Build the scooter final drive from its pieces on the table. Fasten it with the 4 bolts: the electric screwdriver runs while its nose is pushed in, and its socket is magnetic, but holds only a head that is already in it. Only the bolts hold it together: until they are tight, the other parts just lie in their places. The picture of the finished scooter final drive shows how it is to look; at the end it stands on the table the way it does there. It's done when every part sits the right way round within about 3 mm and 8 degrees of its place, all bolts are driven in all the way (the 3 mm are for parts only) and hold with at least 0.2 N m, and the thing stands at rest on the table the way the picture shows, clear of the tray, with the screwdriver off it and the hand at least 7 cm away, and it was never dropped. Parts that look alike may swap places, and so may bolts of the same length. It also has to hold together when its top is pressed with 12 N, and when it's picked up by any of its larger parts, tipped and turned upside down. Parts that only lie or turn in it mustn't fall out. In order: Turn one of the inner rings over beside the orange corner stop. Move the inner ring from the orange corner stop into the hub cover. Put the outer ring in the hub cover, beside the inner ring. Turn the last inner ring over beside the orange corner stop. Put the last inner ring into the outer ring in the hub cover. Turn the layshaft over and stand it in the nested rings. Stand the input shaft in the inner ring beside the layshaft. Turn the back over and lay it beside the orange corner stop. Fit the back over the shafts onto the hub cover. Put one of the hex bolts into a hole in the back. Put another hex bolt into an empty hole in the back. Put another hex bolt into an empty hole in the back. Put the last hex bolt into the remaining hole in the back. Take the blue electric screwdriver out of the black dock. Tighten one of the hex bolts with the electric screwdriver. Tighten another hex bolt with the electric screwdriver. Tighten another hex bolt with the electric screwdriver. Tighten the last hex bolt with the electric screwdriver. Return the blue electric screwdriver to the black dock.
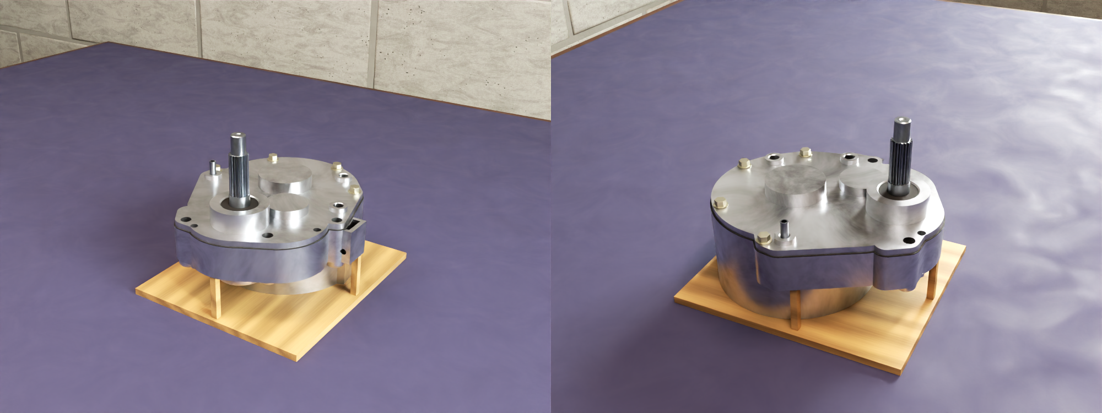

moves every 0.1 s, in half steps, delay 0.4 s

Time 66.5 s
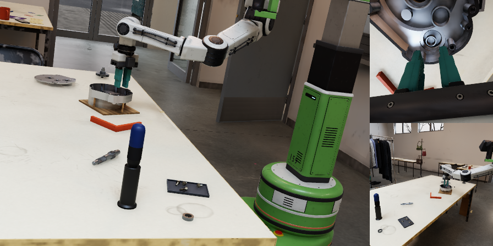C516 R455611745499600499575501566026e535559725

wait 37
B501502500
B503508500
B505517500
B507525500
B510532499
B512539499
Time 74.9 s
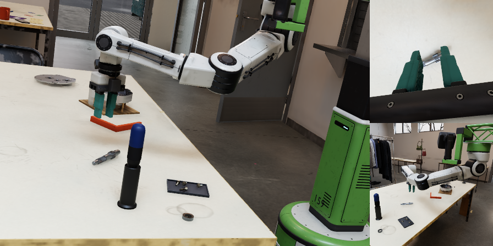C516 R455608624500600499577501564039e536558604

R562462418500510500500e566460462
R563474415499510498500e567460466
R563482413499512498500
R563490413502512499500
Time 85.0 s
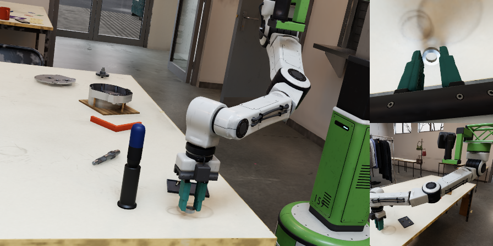C516 R522627534500600500596500529027e580557591

R500490500500500500500
R500498500
hold
hold
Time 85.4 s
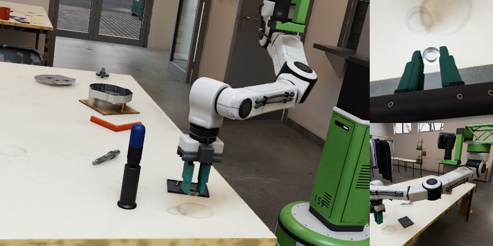C516 R522618534500600500596500529027e582553590

hold
B500498500
B501493500
B501487500
B501482500
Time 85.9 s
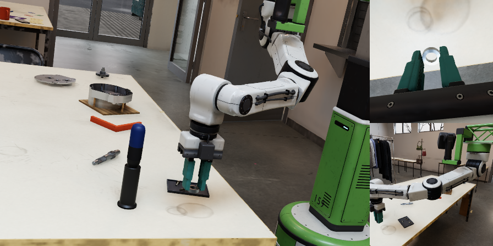C516 R522617534500600500596500529027e582553590

B502477500
B503471501
B503465501
B503460500
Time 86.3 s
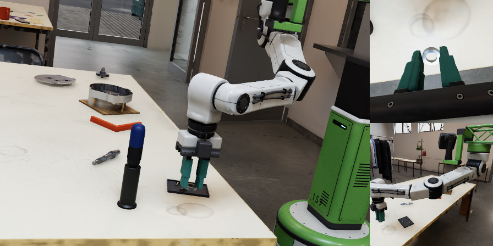C516 R520617538500600500596500529027e581553593

B503455500
B504450501
B504446501
B504442500
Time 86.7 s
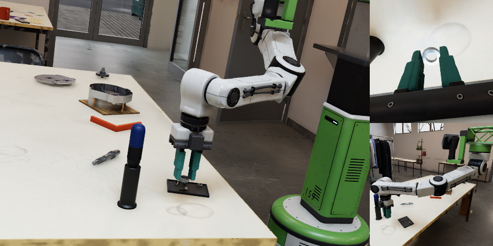C516 R515617552500600500596500529027e575553608

B505439500
B505436501
B505433501
B506431501
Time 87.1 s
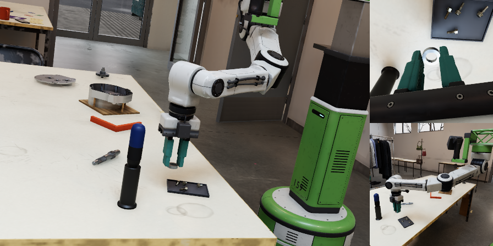C516 R507617574500600500596500529027e567553630

B506429501
B505428501
B505427500
B506426500
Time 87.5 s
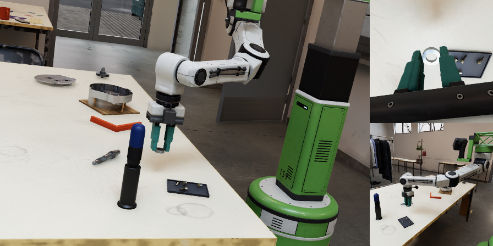C516 R497617600500600499596500530027e557553657

B506426501
B506427501
B506428501
B506429501
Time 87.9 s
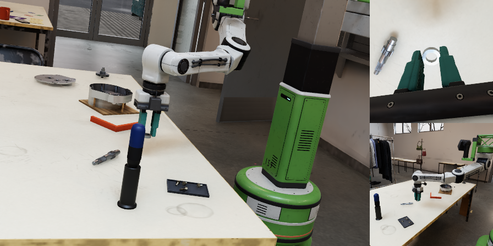C516 R487617626500600500595500530027e548553679

B505431501
B505434500
B505437500
B505440501
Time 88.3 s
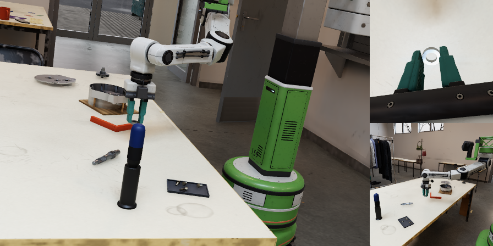C516 R475617659500600499595500530027e534553716

B504443501
B504447500
B504451500
B504456501
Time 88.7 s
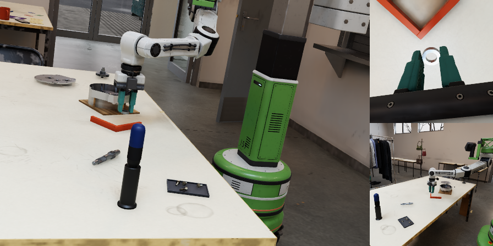C516 R465617685500600499595500530027e524553742

B503461501
B502466500
B502472500
B502477500
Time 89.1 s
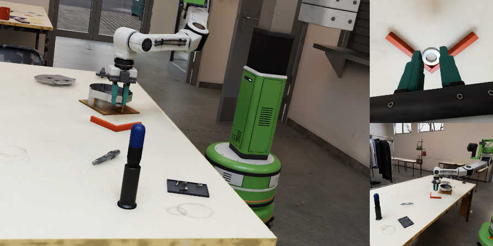C516 R457617705500600499595500530027e516553762

B502483500
B501489500
B500495500
hold
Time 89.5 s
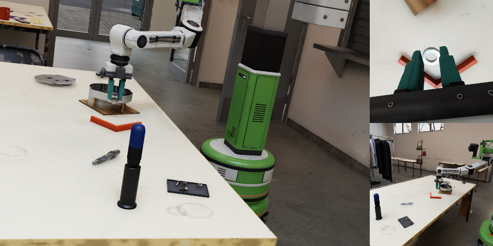C516 R452617716500600499595500530027e512553773

hold
hold
hold
hold
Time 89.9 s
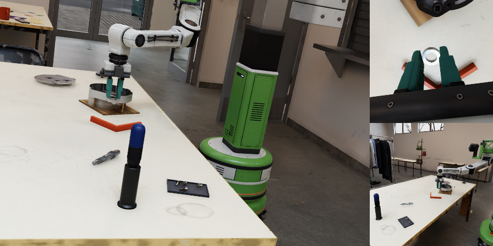C516 R451617719500600499595500530027e511553776

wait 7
R501496504
R501490510
R502482522
R501476539
R502474558
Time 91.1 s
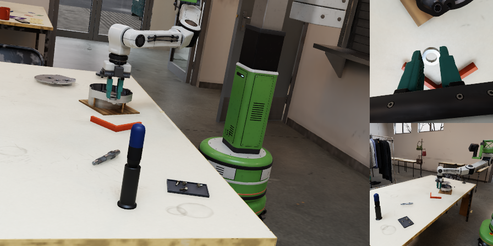C516 R451617719500600500595500530027e511553776

R504476578
R505480590502502499500e555510509
R505490596
R504500593502502499500
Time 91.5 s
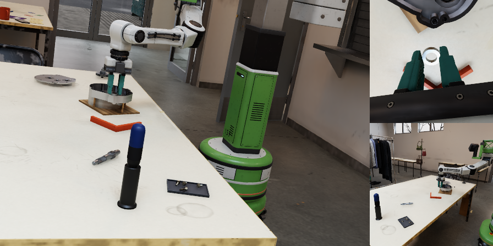C516 R451613727500600499595500530027e518553777

R503508582
R504510565e522516510
R503510547
R502506529
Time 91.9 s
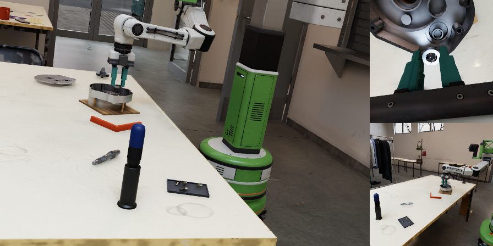C516 R452610746500600499596500529027e528557779

hold
hold
hold
hold
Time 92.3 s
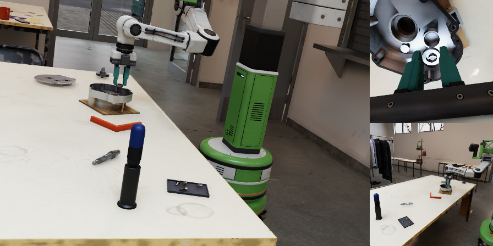C516 R453612756500600499596500529027e531560781

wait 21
R501502502
R501506502
R500508500
R500508500
R500508500
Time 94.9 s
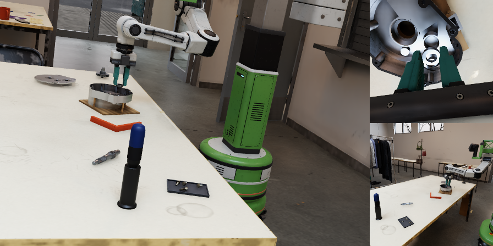C516 R453613757500600500596500529027e531560781

R500510500
R500512500
R501512502
R501510502
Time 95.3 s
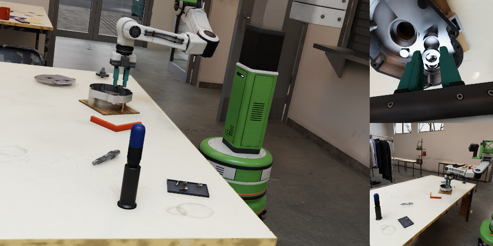C516 R453614757500600500596500529027e531561781

R500510500
R500510500
R500510500
R502510501
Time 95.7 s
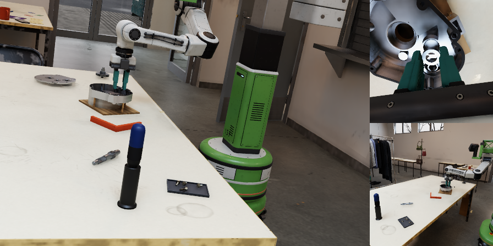C516 R453617757500600500596500529027e531562782

R502512501
R501510502
R500510500
R499510498
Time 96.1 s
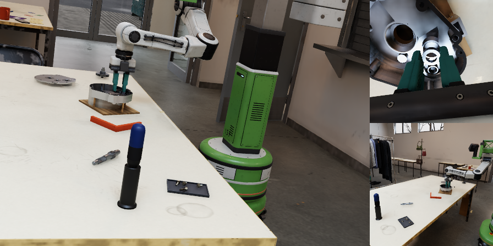C516 R453619757500600500596500529027e531564782

R499510498
R500510500
R501510502
R500508500
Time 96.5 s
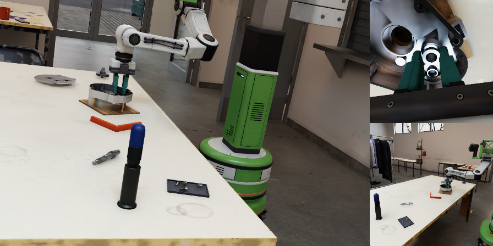C516 R453621757500600500596500529027e531565783

R500506500
R502506499
hold
hold
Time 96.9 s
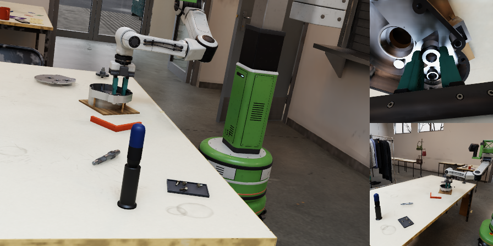C516 R453624757500600500596500529027e531566783

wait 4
R502500499500500500514
R502500499500500500507e501492498
hold
hold
hold
